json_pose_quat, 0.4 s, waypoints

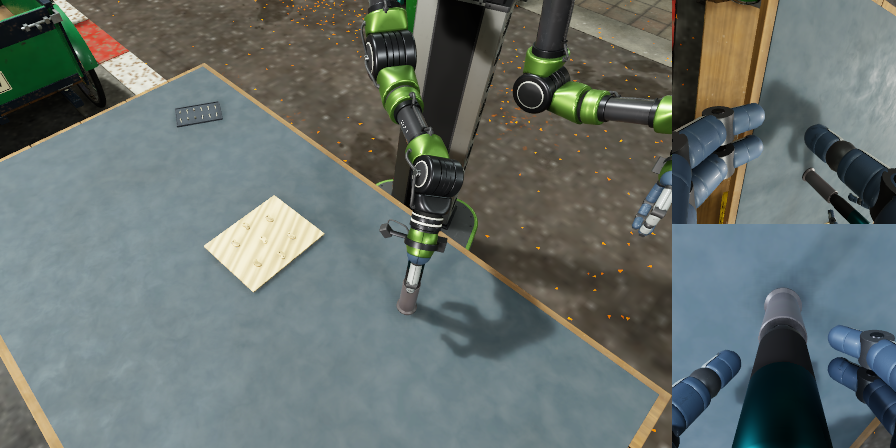R 629 156 142, 0 -1 -100, -98 -17 0, 56, tips 0 -37 146, 12 36 146, -12 36 147. L 400 543 257, 54 -8 -84, 82 -15 55, 26, tips 0 22 146, 12 -21 147, -12 -21 147. Base. Camera 1194 251 992, -56 -28 -78, -44 90 0
{"right": {"position": [0.629, 0.156, 0.142], "rotation": [0.003, 0.766, -0.642, 0.001], "gripper": 0.056, "thumb": [0.000, -0.037, 0.146], "index": [0.012, 0.036, 0.146], "middle": [-0.012, 0.036, 0.147]}, "left": {"position": [0.400, 0.543, 0.257], "rotation": [0.214, 0.735, 0.614, 0.190], "gripper": 0.026, "thumb": [0.000, 0.022, 0.146], "index": [0.012, -0.021, 0.147], "middle": [-0.012, -0.021, 0.147]}, "base": [0.000, 0.000, 0.000]}

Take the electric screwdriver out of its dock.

{"right": {"position": [0.629, 0.156, 0.132], "rotation": [-0.002, 0.766, -0.642, -0.002], "gripper": 0.057, "thumb": [0.000, -0.038, 0.146], "middle": [-0.012, 0.036, 0.146]}, "left": {"gripper": 0.025, "thumb": [0.000, 0.021, 0.146], "index": [0.012, -0.020, 0.147]}}
